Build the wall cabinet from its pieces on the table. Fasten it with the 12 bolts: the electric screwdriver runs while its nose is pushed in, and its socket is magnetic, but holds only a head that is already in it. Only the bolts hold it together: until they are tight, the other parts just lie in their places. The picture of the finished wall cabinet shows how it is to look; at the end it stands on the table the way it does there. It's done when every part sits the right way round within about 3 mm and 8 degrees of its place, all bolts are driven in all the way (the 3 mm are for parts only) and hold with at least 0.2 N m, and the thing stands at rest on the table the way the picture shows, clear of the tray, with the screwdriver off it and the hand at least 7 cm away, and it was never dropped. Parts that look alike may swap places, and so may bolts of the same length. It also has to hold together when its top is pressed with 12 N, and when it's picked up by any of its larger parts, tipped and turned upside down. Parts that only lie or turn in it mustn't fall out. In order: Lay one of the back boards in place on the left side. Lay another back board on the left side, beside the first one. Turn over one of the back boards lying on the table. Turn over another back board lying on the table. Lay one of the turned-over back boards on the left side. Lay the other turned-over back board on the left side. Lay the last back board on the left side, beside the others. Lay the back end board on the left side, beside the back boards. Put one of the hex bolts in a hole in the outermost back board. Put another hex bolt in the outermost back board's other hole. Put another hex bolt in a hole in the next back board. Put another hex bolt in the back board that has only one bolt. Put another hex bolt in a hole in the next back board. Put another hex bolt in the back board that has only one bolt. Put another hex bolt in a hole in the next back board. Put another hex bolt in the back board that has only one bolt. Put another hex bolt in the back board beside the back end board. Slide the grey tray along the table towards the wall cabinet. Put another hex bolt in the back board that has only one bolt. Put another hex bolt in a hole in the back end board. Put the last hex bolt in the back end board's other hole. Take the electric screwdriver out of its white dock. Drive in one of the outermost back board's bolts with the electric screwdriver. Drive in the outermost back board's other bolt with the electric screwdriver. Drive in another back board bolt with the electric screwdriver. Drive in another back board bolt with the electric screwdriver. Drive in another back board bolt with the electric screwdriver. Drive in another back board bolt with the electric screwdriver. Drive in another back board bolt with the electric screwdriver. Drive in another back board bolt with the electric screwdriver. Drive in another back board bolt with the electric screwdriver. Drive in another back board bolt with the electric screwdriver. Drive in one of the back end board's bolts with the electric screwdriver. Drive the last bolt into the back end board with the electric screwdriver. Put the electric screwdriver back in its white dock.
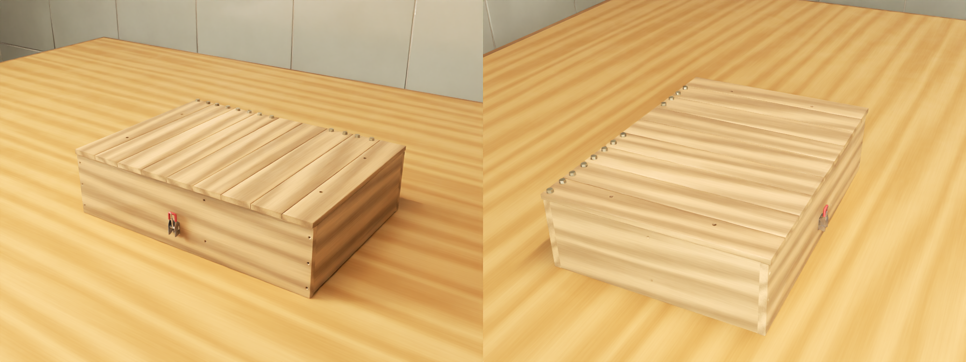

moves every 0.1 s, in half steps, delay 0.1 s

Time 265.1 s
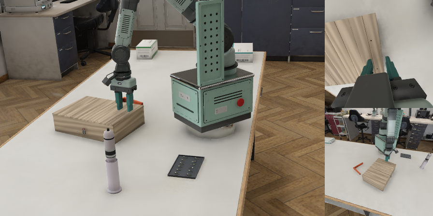C521 R454663674499600499587501451038e484528676

R520494418480462509500
R526506403474454510500
R531514396470450509500
R533514398470450507500
R539516397469448503500
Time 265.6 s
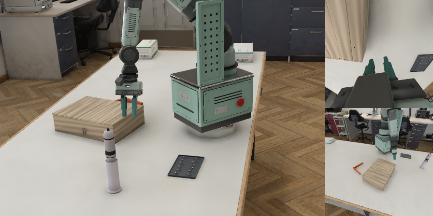C521 R461662650495597477599503489028e484528684

R543516398469446501500
R551514399468446499500
R559514398466444496500
R560512407467446492500
R561512413469448489500e446604530
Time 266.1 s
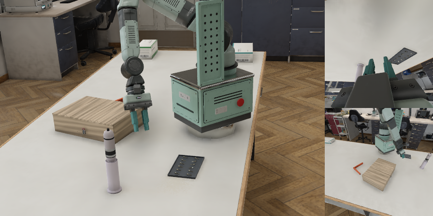C521 R474666623514587452593506537028e472543694

R564514417472448485500
R564514419474450486500
R566514418475450482500
R570514418477448480500
R574516423479450478500
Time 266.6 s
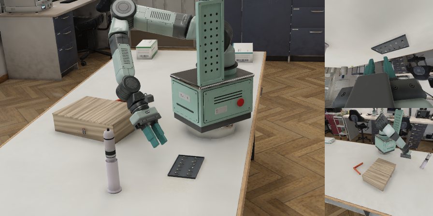C521 R491669601550569448567508574028e459572695

R576516431482450477500
R571522441484454477500e494612428
R563528450487460480500
R547530463490470484500
R528530476493482491500
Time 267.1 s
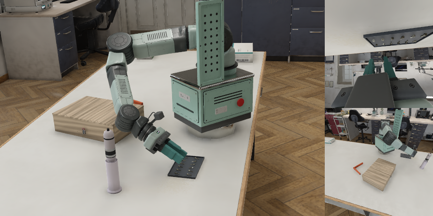C521 R509675585580550466533511594028e455601676

R512524488
R505518495500498500500
R500510500
hold
hold
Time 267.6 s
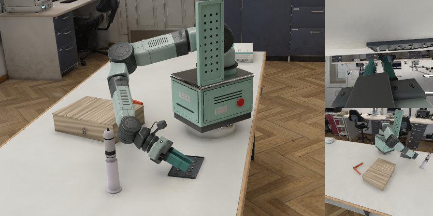C521 R512680583583547470528512595028e457609669

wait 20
R500502500500500500485
R500504500
R502508500
R504512501
R504514501500502500500
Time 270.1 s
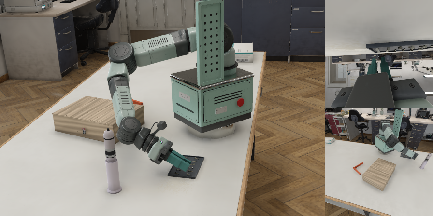C521 R512681583583547470528511595013e457610669

R502516500
R502516500
R502510500
R500506502
hold
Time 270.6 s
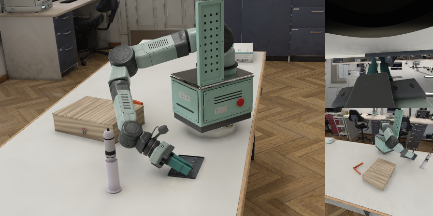C521 R512685583583547469529511595013e457612669

hold
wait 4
R500500500500500500487
hold
hold
hold
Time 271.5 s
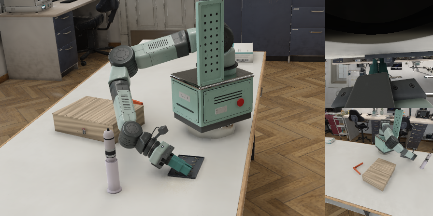C521 R512685583583547469529511595006e458612669

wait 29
R500496498
R500492498
R500486500
R500480502e498492510
R495472503
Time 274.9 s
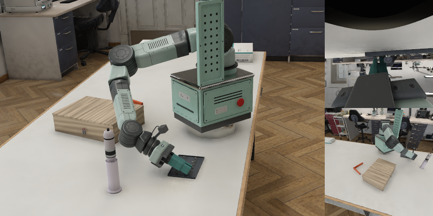C521 R512683583583547469529511595006e457611669

R490466509502504502500
R476462522503508509500
R457462538506512513500
R443470549510516516500
R432476558511522520500
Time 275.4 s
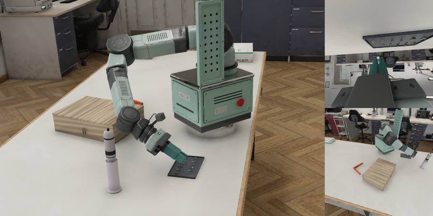C521 R507675587578553466533511594006e455600676

R423480564513524522500e507414570
R416484569515524523500
R418490570515524523500
R423494564515524521500
R423494564517522521500
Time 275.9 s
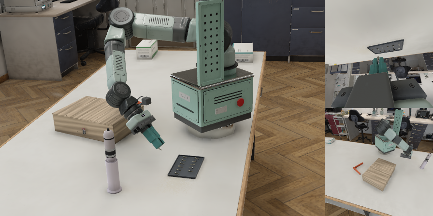C521 R487670604557570458551509586006e458578693

R421494564517522519500e524438528
R414490567517522519500
R412488567519524519500
R414484565521524520500
R419484562521524518500
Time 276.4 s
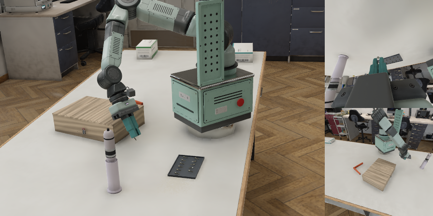C521 R465668622535585461567507574006e464560700

R417488563522524516500
R417492563522524516500e518464491
R419490564522524514500
R419488564522524514500
R421488562524522514500
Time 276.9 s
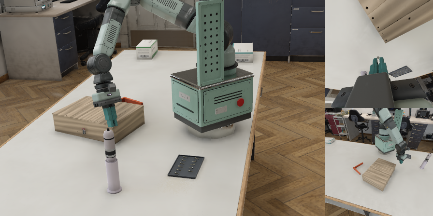C521 R443664639514595473581505559006e470548698

R423492560524522512500
R419496562525522510500
R414496567525524510500
R416494565525524510500
R416494565525524508500e484520473
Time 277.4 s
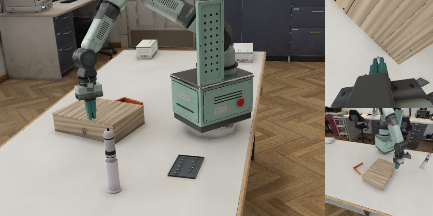C521 R421662656500600493591502541006e470545689

R417494563527524507500
R414492565527524507500
R419488562528522505500
R419488562526522504500
R433494552522520504500
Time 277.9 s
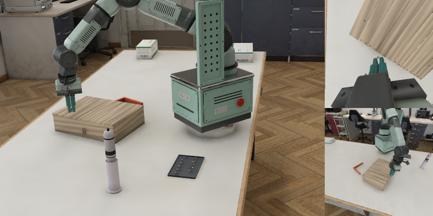C521 R399660673496598518598501520006e465554682

R448500542518516503500
R465508529514510500500
R477510516508506499500
R489510506
R498508502
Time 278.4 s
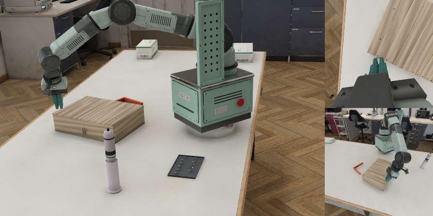C521 R386660683498595532600500507006e459567677

hold
hold
hold
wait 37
R500504502
R500508502
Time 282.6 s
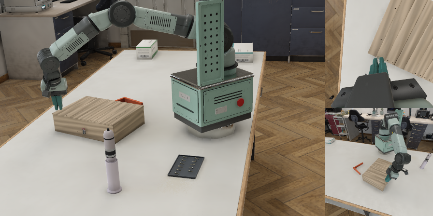C521 R386661683498595532600500507006e459568677

R498514502500500502500
R498518500
R498518500
R498516500
R500510500
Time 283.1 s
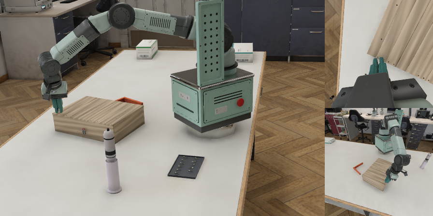C521 R386664684497595532600501507006e458570677

hold
hold
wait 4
R500502498
R501504496
R501506496498500498500
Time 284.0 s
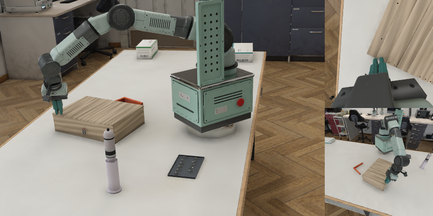C521 R386666684497595532600501507006e458571677

R500506498
R500506500
R498506500
R498508500
R500512498
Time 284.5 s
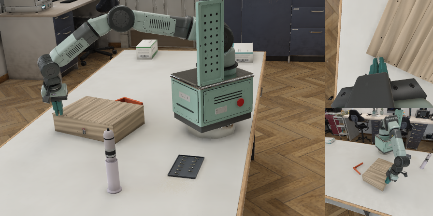C521 R386667683498595532600500507006e458573677

R500500500500500500500
hold
hold
hold
hold
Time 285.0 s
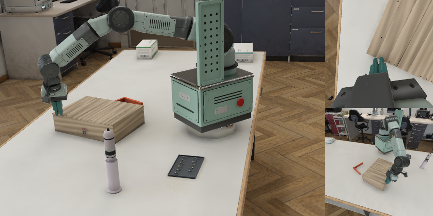C521 R386667683498595532600500507006e458573676

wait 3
R502498500
R502492500
R500486500
R500484500
R500488498
hold
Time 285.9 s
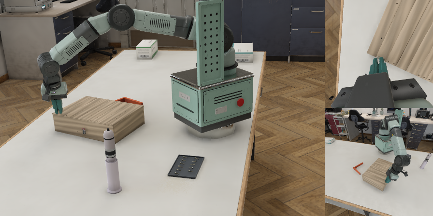C521 R386664683498595532600500507006e458571676

hold
hold
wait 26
R500496500
R500492500
R500488500498500500500
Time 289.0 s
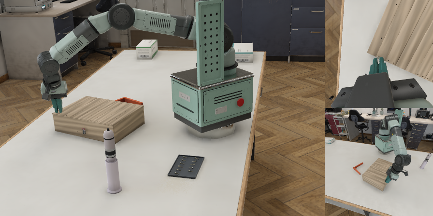C521 R386664683498595532600500507006e458570676

R502484500492500499500
R503484505482504499500
R507486509470506499500
R509494510454508498500
R508496511441510498500
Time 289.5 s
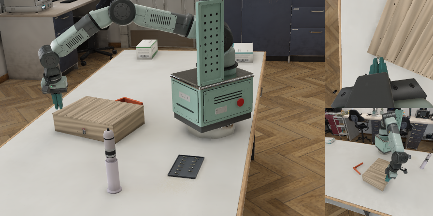C521 R386660683499597523600500505006e460567683

R512498516433512501500
R513498518427514502500
R513498518424514504500
R513500520426514504500
R513500522428514506500
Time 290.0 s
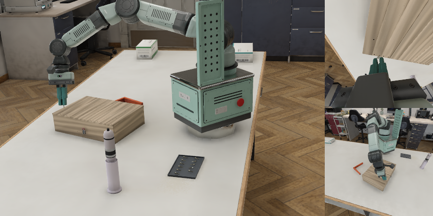C521 R389659687498595468600500495006e465571713

R513500520432512509500
R511504518440510508500e540592578
R512510516450508508500
R508514511465506506500
R505514507477506504500
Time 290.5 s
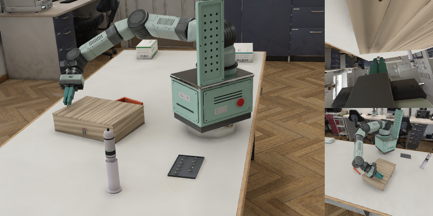C521 R393660692486557419599500483006e475592736

R502512502490502500500
R502510500
hold
hold
hold
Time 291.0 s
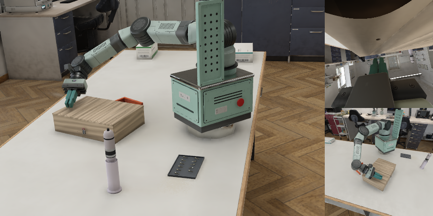C521 R394663693484547413598500481006e476599738

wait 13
R500502502
R500506502
R500508500
R500508500
R500508500
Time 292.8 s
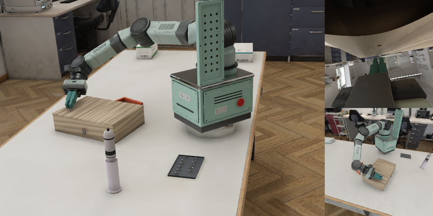C521 R394664693484548414598500481006e476600738

R500510500
R500508500
R500500500
hold
hold
